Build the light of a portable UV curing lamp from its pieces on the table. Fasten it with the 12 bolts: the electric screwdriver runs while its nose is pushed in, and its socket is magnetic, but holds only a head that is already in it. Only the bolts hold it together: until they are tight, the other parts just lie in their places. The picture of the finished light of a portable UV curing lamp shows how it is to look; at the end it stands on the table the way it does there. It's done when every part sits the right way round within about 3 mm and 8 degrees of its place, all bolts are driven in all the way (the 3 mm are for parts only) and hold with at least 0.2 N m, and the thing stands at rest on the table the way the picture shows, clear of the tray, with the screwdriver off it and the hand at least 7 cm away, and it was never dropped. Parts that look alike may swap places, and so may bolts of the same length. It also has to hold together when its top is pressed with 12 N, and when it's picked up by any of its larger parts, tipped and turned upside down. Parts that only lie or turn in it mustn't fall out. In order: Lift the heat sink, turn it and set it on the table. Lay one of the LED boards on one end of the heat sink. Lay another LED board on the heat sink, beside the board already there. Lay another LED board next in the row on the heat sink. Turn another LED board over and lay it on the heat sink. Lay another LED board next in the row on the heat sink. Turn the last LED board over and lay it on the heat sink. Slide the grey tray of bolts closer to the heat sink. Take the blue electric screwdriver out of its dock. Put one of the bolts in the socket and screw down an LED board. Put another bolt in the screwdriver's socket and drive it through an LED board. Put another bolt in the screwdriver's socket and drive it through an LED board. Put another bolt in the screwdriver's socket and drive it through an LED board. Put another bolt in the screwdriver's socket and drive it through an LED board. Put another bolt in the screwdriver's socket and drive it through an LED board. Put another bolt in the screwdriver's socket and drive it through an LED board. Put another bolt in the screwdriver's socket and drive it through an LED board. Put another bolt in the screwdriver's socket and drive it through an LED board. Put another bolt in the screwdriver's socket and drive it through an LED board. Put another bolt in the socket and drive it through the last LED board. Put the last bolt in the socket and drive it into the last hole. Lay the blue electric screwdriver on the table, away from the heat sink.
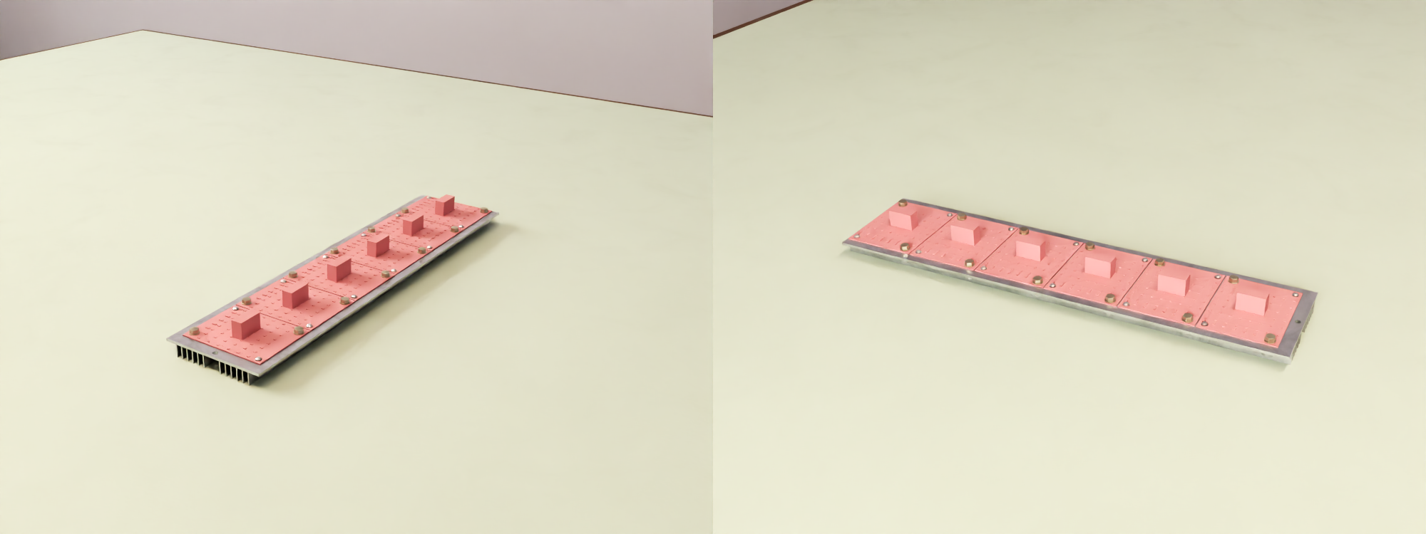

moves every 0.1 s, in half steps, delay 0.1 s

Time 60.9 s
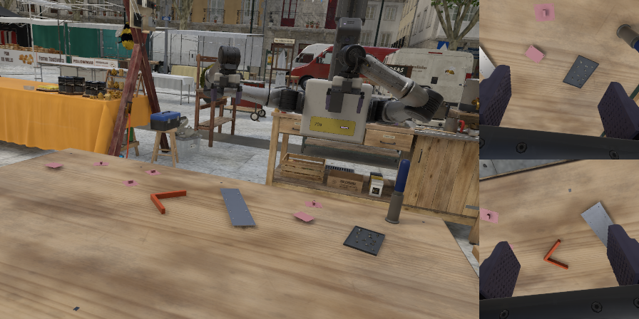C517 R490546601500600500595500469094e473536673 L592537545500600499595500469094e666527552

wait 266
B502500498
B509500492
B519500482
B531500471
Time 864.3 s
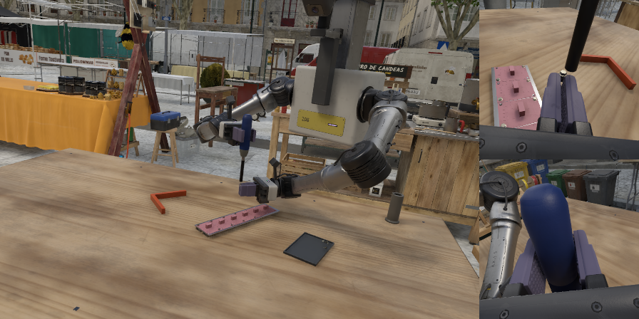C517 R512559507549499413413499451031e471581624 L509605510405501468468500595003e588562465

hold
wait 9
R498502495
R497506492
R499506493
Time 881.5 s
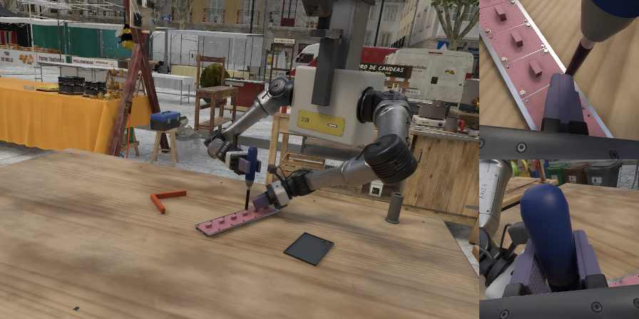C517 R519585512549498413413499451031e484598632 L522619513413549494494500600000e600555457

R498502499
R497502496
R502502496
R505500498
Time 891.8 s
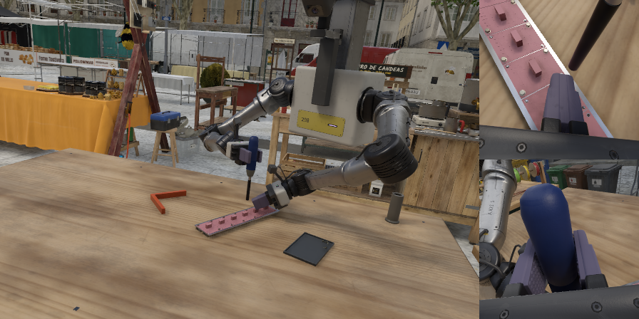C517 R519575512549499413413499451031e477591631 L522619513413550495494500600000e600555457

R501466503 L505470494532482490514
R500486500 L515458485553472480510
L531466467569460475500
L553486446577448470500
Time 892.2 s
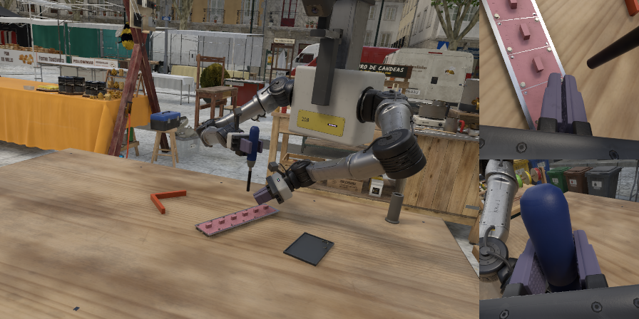C517 R518569512549499413413499451031e473585629 L524613511420560497477473594007e604551455

L570502435578440466500
L573506430577436466500
L572508427572432465500
L572506427567428463500
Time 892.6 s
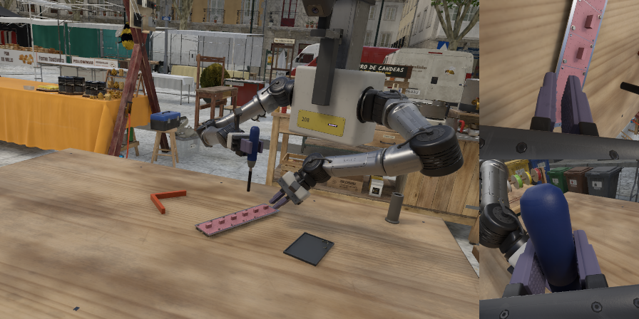C517 R519569512549499413413499451031e473586629 L538612498436576504434442548010e623546450

L572502427562424460500e571458494
Re500498500 L574500428556420457500
L575500426550418456500
L575500426545416456500
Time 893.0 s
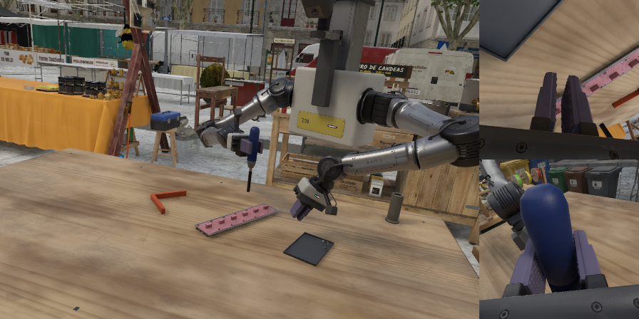C517 R519569512549498413413499451031e473586629 L554612484455589510412458479010e640538449

L573512430539414455500
L566514438530416455500
L545526456520436465500
L517542480509468482500
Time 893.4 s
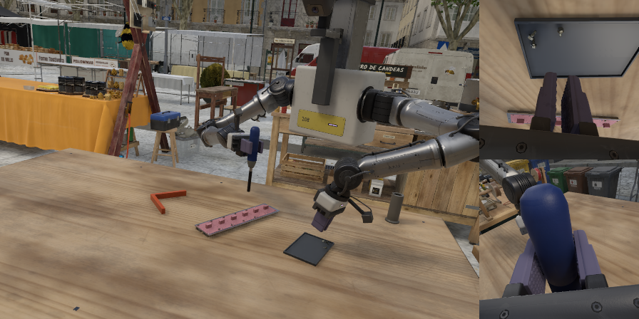C517 R519569512549499413413499451031e474585629 L568614470477596514435495424010e650535450

L499546497
L494536503
L496520503
L498510499
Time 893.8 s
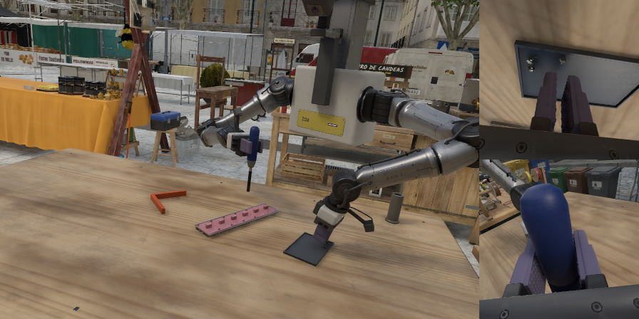C517 R519569512549499413413499451031e474585629 L568622469480597515441500419010e648538450

hold
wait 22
L500500500
L501506503
L501512503
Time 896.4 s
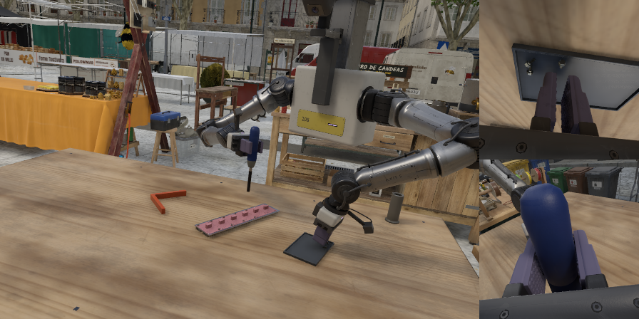C517 R519569512549499413413499451031e474585629 L568623469480597514441500419010e647539450

L499514502
L497512501
L497510501
L497508501
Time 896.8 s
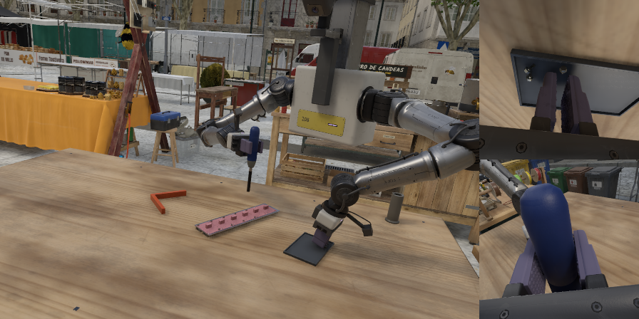C517 R519569512549499413413499451031e474585629 L568625470480597514441500419010e646540450

L497506501
hold
hold
L500502500500500500497
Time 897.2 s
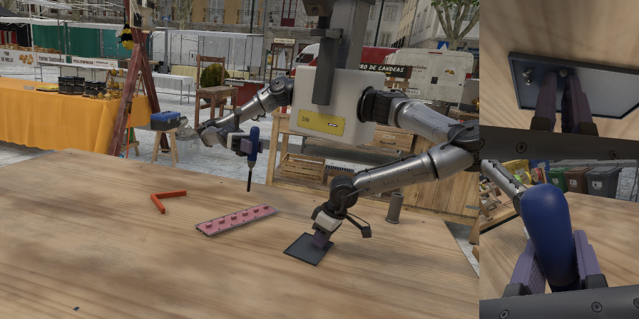C517 R519569512549499413413499451031e474585629 L568626470480597514441500419010e646541450

hold
hold
hold
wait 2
L500502500500500500497
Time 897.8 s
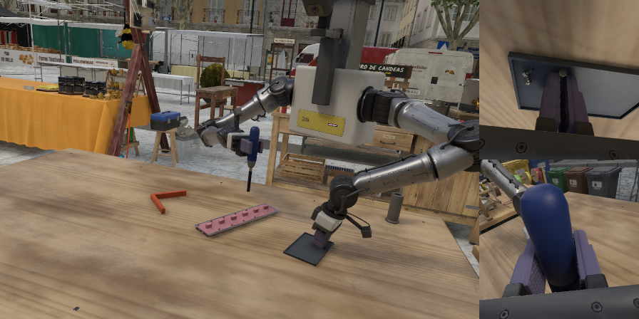C517 R519569512549499413413499451031e474585629 L568626470480597514441500419004e646541450

hold
hold
hold
hold
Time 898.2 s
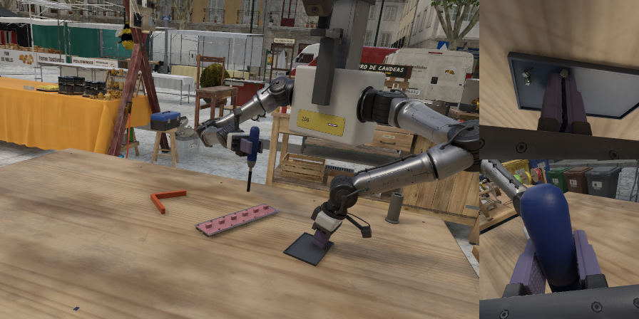C517 R519569512549499413413499451031e474585629 L568626470480597514441500419002e646541450

L500502500500500500509
hold
hold
hold
hold
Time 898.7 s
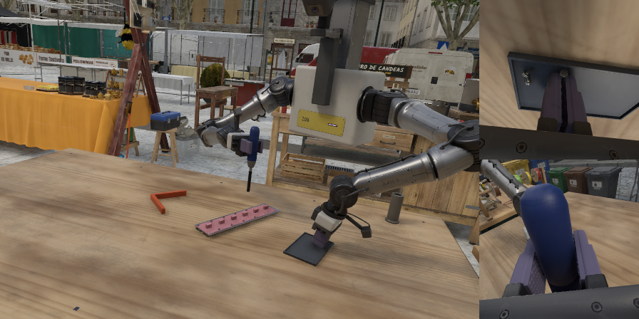C517 R519569512549499413413499451031e474585629 L567626470480597514441500419002e646541450

hold
hold
hold
L500502500500500500509
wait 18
R500494496 L498498499499504502500
R505484482 L498486499495514509500
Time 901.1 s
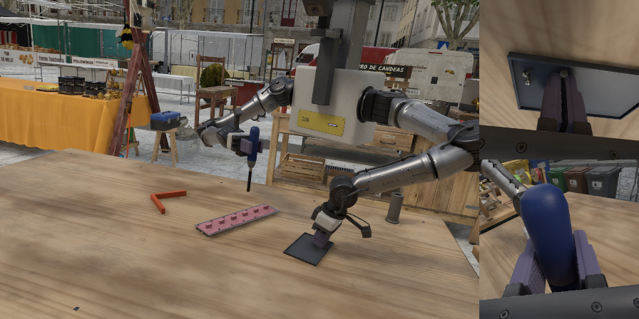C517 R519569512549499413413499451031e474585629 L567626470480597514441500420003e646541450

R508468463 L496468495487528516500e520480501
R512452443 L496446495475548526500
R512440434 L490434497465564533500
R513448441 L481432510456574536500
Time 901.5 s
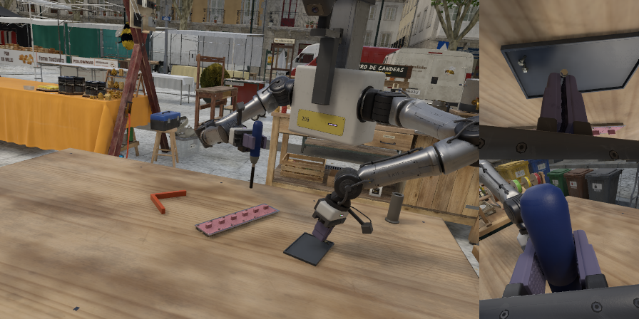C517 R521562503549499413413499451031e473585621 L567618469470595509423481439003e650537450

R510464460 L469442525449578537500
R505482482 L453462543441578535500
L442478555437576530500
L436486562432570527500e439520491
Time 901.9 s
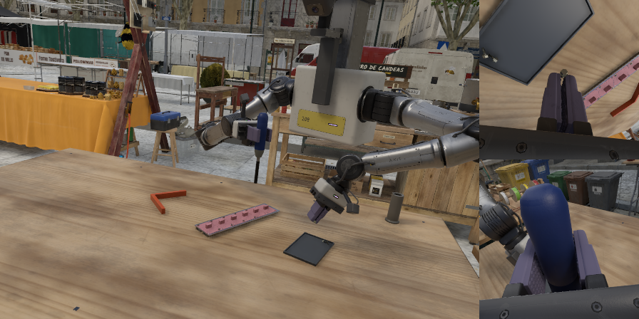C517 R523555496549499413413499451031e475584609 L560609475448586496414448501003e654535451

L437488560426566525500
L437488560423564523500
L435490561417560520500
L435488561414554518500
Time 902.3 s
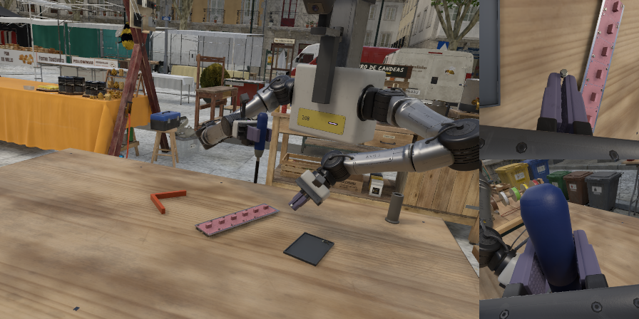C517 R522555496549498413413499451031e475584609 L547606487430570483439455566003e640540449

L433488560418546514500e377520510
L434490549435532509500
L433494537454520505500
L441500523478510504500
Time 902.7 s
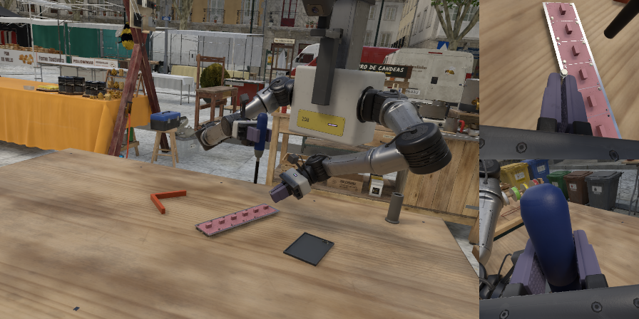C517 R522555496549499413413499451031e475585609 L533604498419552473465495594003e616545451

L450506514
L462506507500500500500
L475504505
hold
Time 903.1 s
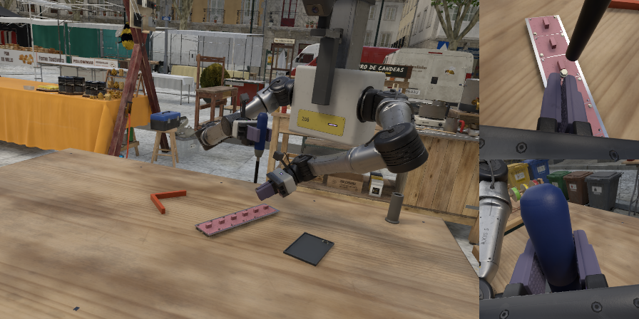C517 R522555496549498413413499451031e475584609 L523605501418549472468500595003e604547454

hold
hold
hold
hold
hold
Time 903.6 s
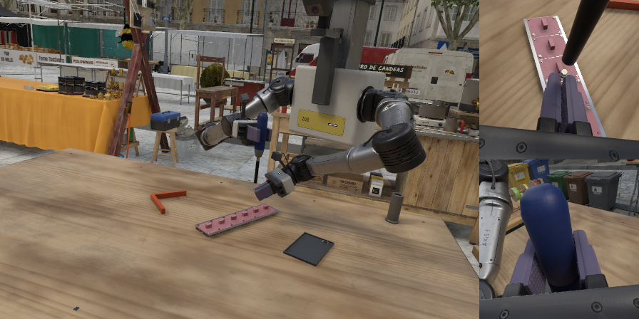C517 R522555496549498413413499451031e475584609 L522605501418549472468500595003e603547455

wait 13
R499502502
R499510506
R500516509
R501518507
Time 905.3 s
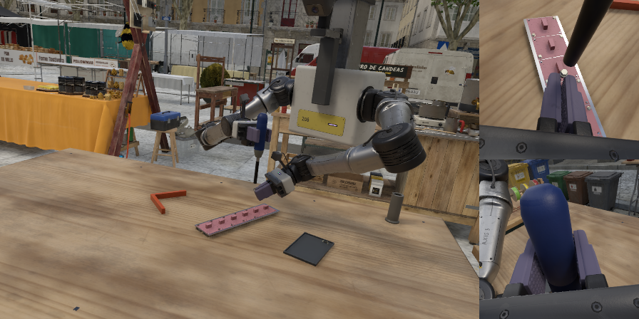C517 R522556497549498413413499451031e475585610 L522605501418549472468500595003e603547455

R501516503
R501514498
R501510498 L498500499498500504500
L496500498493500517500
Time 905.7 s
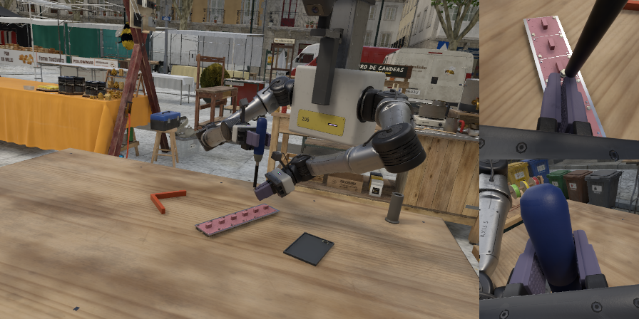C517 R522560498549498413413499451031e475586612 L522605501418549472468500595003e603547455

R498504499 L496498498490500528500
R498504499 L496500498490500533500e508540506
L495498497490500533500
R500504500 L493498496489500535500
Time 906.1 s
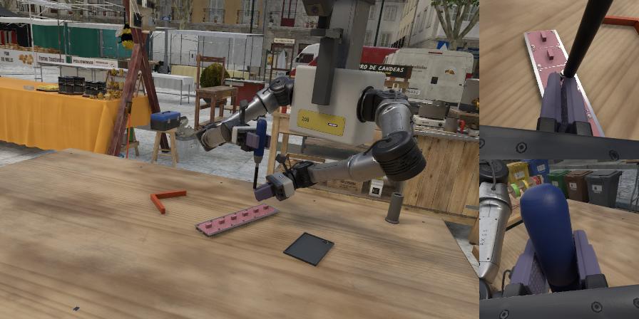C517 R522560497549498413413499451031e475586612 L522606501411534469468501595003e604553455

R500504500 L493496496489500535500
L492496498489500535500
R500504500 L494496499490500528500
R498504499
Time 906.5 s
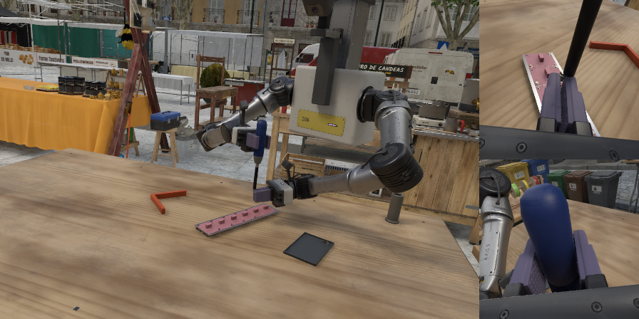C517 R522561497549498413413498451031e475586612 L520606500406509468468501595003e605562458

L498496499499500506500
R498504499
R498502499
R500496500
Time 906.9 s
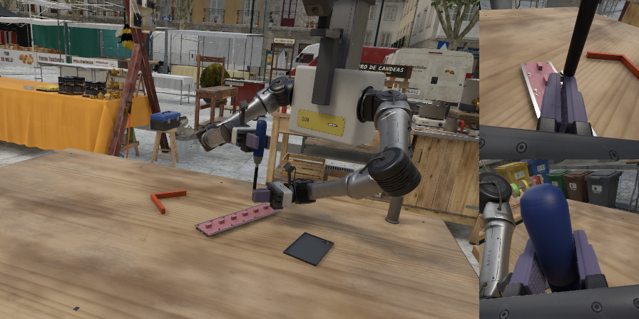C517 R522561497549498413413499451031e475586612 L520606500405502468468500595003e605564458

R500488500
R500486500
R501488498
hold
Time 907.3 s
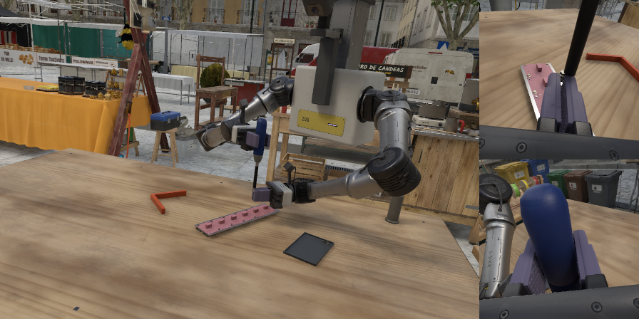C517 R522559497549499413413499451031e475586611 L520605500405501468468500595003e605564458

R500496500
hold
hold
hold
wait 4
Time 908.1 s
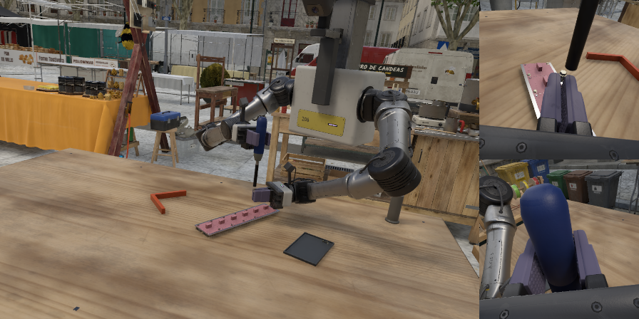C517 R522559497549499413413499451031e475586611 L520605500405502468468500595003e605564458

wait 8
R500500496
R500506491
R500508491
R498508495e496496500
R500506500
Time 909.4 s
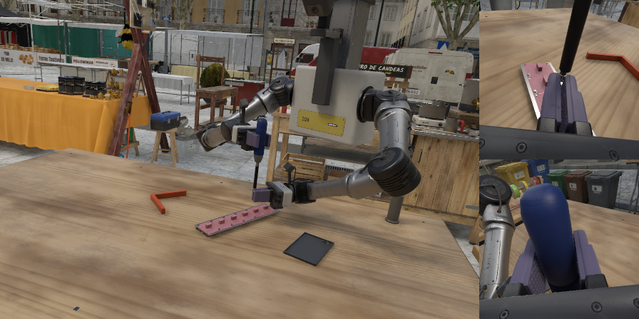C517 R522560496549498413413499451031e476586610 L520605500405502468468500595003e605564458

R501504503
hold
R499502502
R496500500
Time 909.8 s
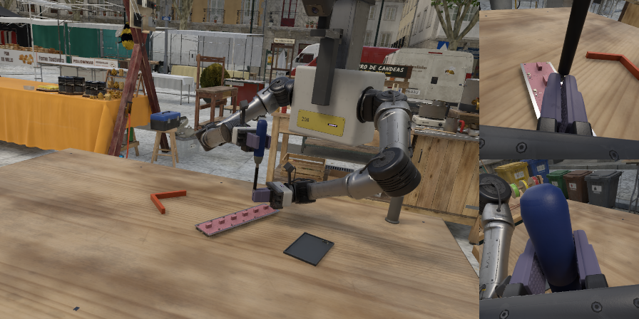C517 R523560496549498413413498451031e475586611 L520605500405502468468500595003e605564458

R495500497
hold
R502500496
hold
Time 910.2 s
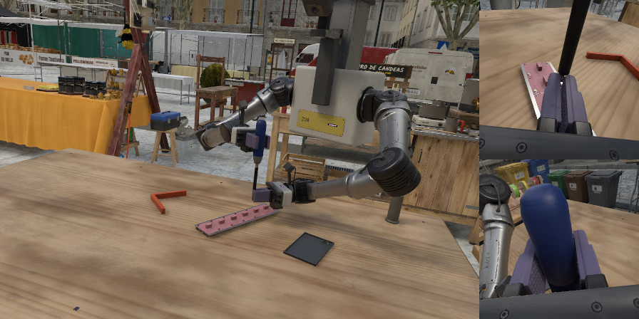C517 R522560496549498413413499451031e475585611 L520605500405502468468500595003e605564458

R503500499
R502502501
R500504500
R500508500
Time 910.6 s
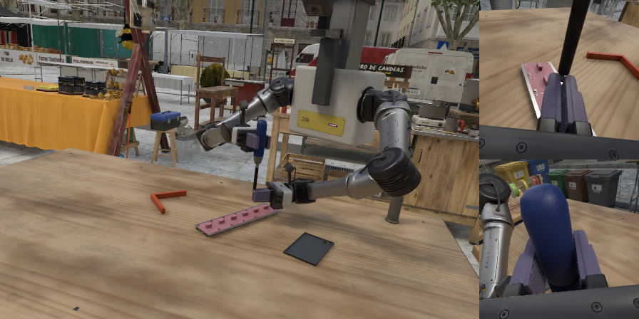C517 R522561496549499413413499451031e475586610 L520605500405502468468500595003e605564458

R500512500
R501512498
hold
hold
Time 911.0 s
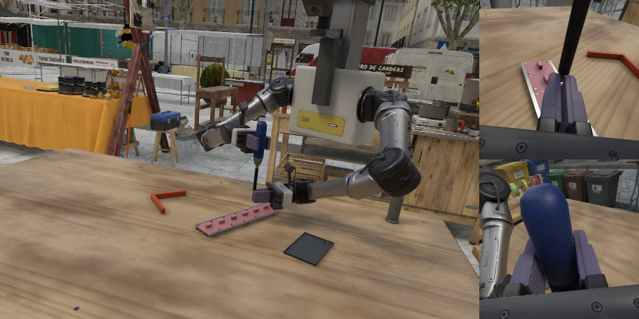C517 R522562496549499413413499451031e475586611 L520606500405503468468500595003e605564458

L498494499499500502509
L498496499499500502497
hold
R500504500
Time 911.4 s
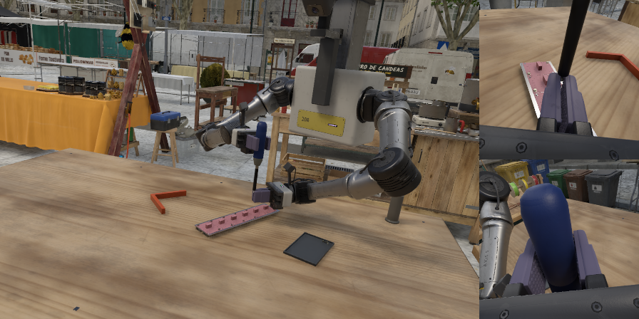C517 R522562496549498413413498451031e475586611 L520606500405502468468500595003e605564458

R500498500500500500500 L500500500500500500509
hold
hold
R501502498
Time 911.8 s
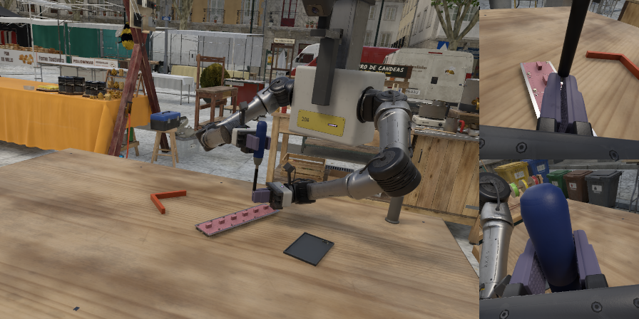C517 R522561496549498413413499451031e475586610 L520606500405502468468500595003e605564458

L501498498
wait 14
L500498500500500500514
L500498500500500500511
hold
hold
